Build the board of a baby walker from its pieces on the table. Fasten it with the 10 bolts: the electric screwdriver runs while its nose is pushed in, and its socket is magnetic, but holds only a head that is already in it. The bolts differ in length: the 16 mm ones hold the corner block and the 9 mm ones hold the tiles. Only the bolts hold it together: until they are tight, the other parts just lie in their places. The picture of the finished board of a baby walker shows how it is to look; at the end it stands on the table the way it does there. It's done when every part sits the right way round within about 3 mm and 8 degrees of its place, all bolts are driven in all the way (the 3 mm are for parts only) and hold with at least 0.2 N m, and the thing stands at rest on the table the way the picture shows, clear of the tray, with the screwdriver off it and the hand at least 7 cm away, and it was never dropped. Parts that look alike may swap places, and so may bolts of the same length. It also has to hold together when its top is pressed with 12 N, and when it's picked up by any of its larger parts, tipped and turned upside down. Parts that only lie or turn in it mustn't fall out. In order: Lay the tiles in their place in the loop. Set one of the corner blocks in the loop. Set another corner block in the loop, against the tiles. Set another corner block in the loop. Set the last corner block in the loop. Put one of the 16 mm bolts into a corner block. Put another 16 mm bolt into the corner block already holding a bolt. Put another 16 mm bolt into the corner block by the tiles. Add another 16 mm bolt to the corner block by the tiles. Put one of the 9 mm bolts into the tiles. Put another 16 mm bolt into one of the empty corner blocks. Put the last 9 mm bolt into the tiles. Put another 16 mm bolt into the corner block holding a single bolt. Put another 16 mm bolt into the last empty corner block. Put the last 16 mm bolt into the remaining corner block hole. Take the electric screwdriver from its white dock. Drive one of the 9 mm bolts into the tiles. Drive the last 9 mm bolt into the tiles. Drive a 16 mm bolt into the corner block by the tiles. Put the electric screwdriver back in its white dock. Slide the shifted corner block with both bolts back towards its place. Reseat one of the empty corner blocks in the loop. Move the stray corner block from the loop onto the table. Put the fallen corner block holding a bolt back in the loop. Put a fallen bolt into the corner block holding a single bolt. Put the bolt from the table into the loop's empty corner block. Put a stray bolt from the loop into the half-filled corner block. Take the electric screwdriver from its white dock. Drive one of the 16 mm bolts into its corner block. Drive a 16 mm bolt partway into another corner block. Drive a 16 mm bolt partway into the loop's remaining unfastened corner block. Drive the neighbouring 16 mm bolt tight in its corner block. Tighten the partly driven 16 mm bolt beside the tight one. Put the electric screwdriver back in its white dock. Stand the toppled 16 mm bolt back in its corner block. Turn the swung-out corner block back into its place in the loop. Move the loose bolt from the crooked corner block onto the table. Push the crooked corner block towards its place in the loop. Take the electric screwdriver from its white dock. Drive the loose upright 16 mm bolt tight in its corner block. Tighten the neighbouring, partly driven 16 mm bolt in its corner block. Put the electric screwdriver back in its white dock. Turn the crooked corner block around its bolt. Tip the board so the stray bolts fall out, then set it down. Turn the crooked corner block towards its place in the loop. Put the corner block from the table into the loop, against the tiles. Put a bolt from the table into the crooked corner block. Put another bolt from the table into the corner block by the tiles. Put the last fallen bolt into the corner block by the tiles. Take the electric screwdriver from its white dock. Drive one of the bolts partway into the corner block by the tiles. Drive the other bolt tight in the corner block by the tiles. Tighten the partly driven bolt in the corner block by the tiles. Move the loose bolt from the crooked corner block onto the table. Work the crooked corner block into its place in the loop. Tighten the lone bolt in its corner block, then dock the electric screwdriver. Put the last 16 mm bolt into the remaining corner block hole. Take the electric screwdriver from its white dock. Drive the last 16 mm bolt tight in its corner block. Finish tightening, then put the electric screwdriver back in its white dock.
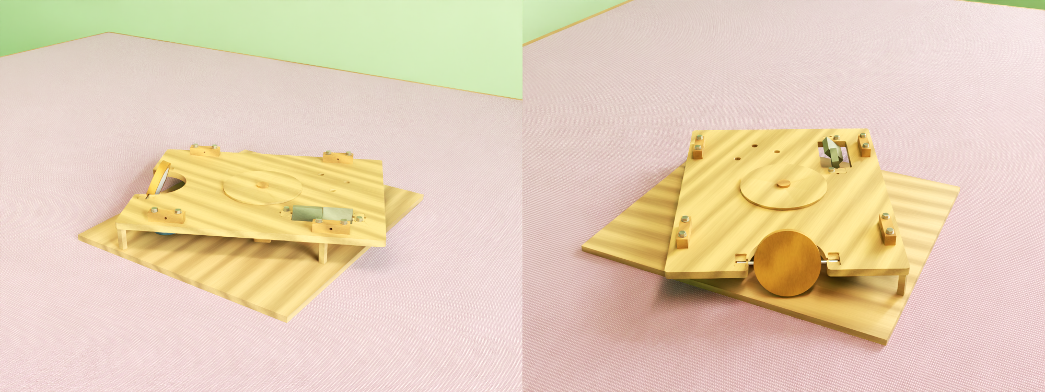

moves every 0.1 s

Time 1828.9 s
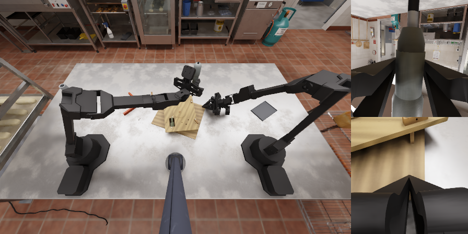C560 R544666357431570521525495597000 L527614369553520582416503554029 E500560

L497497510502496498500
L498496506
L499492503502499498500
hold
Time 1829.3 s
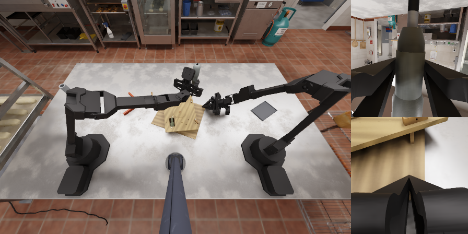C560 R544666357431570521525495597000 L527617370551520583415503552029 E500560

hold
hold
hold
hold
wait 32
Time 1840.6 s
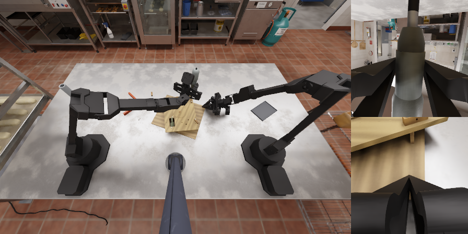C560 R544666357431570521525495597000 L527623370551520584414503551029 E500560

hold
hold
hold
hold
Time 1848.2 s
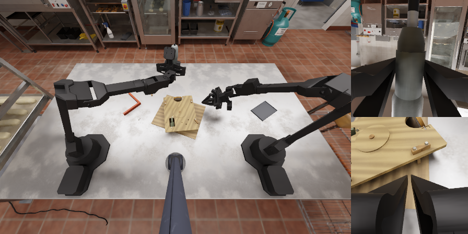C560 R540652357430570514525507597008 L497608399523519596403503523029 E500560

R491470499491497494500 L440457532504485495500
R496473501491500491500 L438458529504485495500
R501474504492502489500 L437458527505485496500
R506475508494505486500 L436458526505484496500
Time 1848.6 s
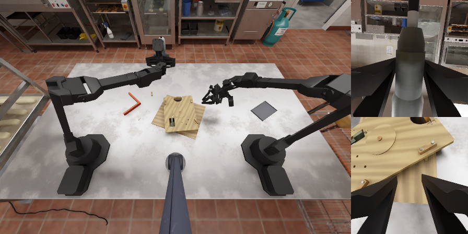C560 R539647356437578502528520594030 L480605410507519598400504507029 E500560

R510474511496507485500 L434458525505484496500
R513474514498509484500 L433459523504484496500
R515474516500510485500 L433461520504484496500
R517474518502512485500 L432463517504484497500
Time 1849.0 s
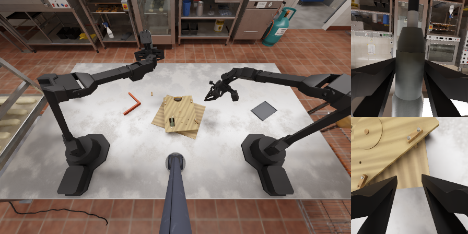C560 R544644358454589501543521588030 L461602419490518598401504489029 E500560

R517473520504514486500 L432464514504484497500
R518472522506515486500 L432465512505485497500
R518471523507516487500 L431465510505484497500
R518471522508515489500 L431466508505484497500
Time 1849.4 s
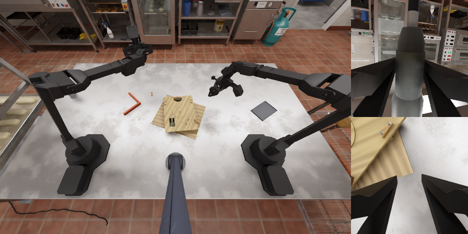C560 R550640364471595508561512579030 L441600424474519595404504473029 E500560

R516471521508514491500 L431468505504484497500
R513472518508512493500 L431468502504484497500
R509474514507509495500 L431468500505484498500
R505477510506505498500 L429468498505483498500
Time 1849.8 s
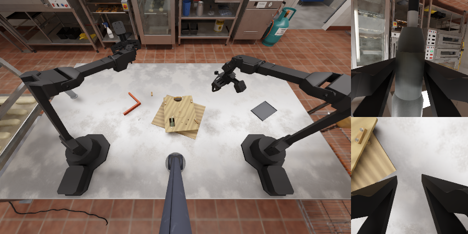C560 R556636369484597516573501568030 L420598427458519589410504456029 E500560

R501480507505502500500 L428469495505483498500
R499483505 L428470492505483498500
L429470489505483498500
L430472486505483498500
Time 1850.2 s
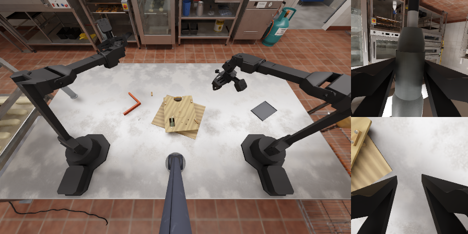C560 R557635370486598517574498567030 L399597427442520579420504441029 E500560

R497485503504500502500 L432474483505483498500
L433477481504483498500
L433479479504483499500
L433479476505483499500
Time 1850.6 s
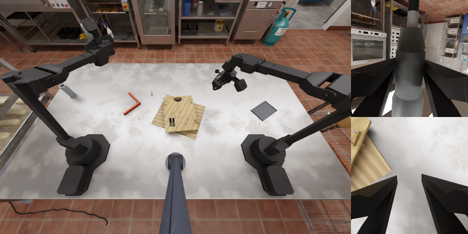C560 R557634370487598518574498567030 L378597423429521567432504427029 E500560

L433479474505482499500
L434479471505482500500
L436480468505482500500
L438481465505482500500
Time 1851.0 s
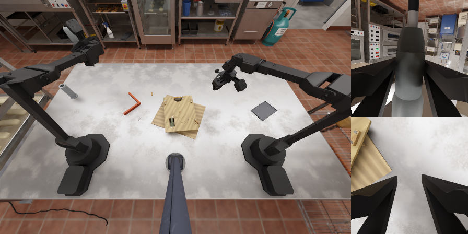C560 R557634370487598518574498567030 L358598416417521552447504415029 E500560

L440481463505482500500
L441481461504482501500
L443481458504482501500
L444481457504482501500
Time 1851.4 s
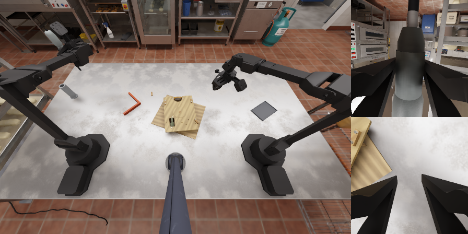C560 R556634370487598518574498567030 L339598406409521535465503406029 E500560

L446481455505482501500
L449481454504482502500
L453482452504481502500
L459485455504483502500
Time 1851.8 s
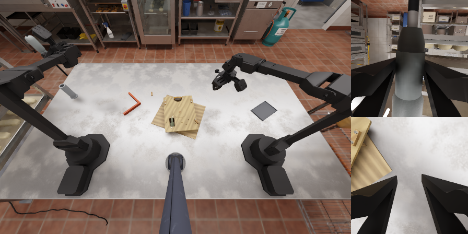C560 R556634370487598518574498567030 L323599393404521516484503401029 E500560

L467489460504486502500
L477497470504490502500
L486506482502494502500
L494507492501498502500
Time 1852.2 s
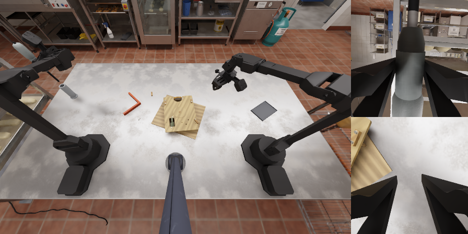C560 R556634370487597518574498567030 L314602383402521503497504400029 E500560

L497503498
hold
hold
hold
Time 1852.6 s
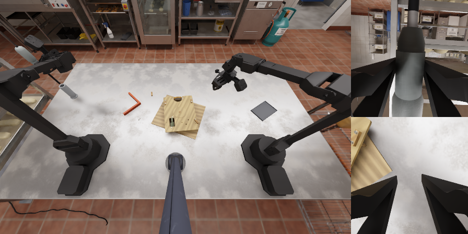C560 R556634370487597518574498567030 L313605383402521503498503400029 E500560

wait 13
L499495500
L499500500
L500510501
L500522501
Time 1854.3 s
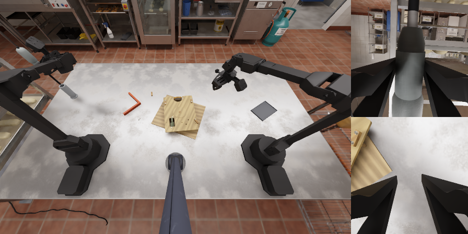C560 R556634370487597518574498567030 L313607383402521503498503400029 E500560

L500531501
L499536501501501501500
L499537501
L499537502
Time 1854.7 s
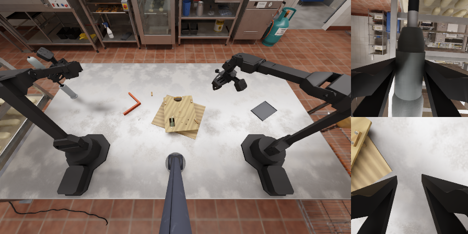C560 R556634370486597518574498567030 L313620382402521502498504400029 E500560

L499533502
L498527502
L499519502
L499513502500500501500
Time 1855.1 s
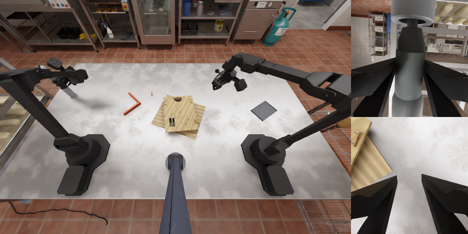C560 R556634370486597518574498567030 L313631382402521502498503400029 E500560

L499509502
L499506502
L499503502
hold
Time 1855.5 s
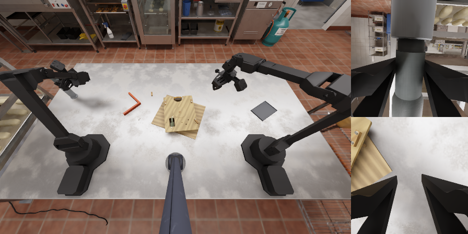C560 R556634370486597518574498567030 L313634383402521502498502400029 E500560

hold
hold
hold
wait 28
R498488502 L499502501502500500527
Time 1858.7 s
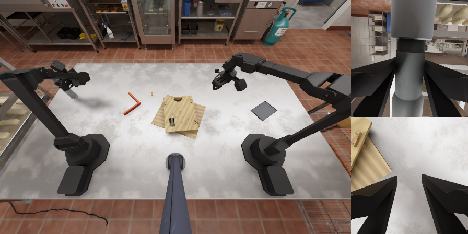C560 R556634370486597518574498567030 L313634383402520502499502400029 E500560

R496493500501502502500 L499498501
R493499496500503501500 L499493501502500501500
R487503490498507501500 L499488501
R482506483496510501500
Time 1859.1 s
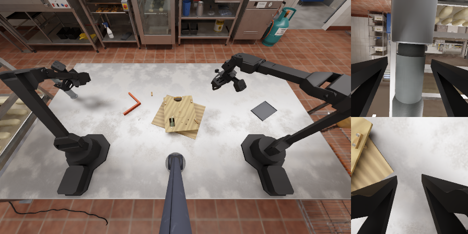C560 R555634369486597518577499564030 L313635383402521502499502400056 E500560

R477509477494513501500
R473509472493516501506
R471509468493518501500 L504486500
R470509465493519501500 L510484500503500501500
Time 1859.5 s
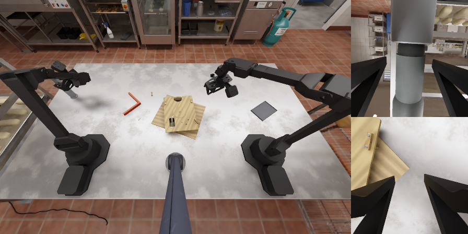C560 R547637361488598513587505548036 L313635383402520502499502400056 E500560

R471509463494519500500 L523481499
R473509463494520500500 L536480500504500501500
R474508462495520499500 L547483505507501498500
R476508461495520499500 L554489511511501494500
